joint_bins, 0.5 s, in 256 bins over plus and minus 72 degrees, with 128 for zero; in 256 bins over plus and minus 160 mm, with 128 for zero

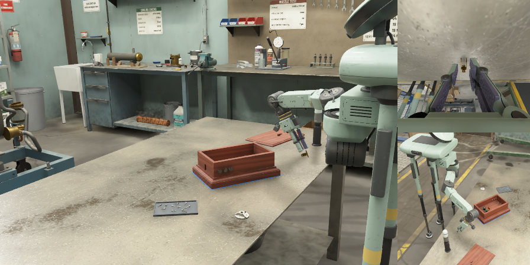R joints 74 102 -112 53 -79 108 -25, 541 -512 804, -50 1 -87, -3 -100 0, 25. Torso joints 578. Base. Camera -36 1133 1359, 55 -79 -27, -82 -57 -3

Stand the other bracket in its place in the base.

131 127 127 132 128 126 130 53 128 128 128 128
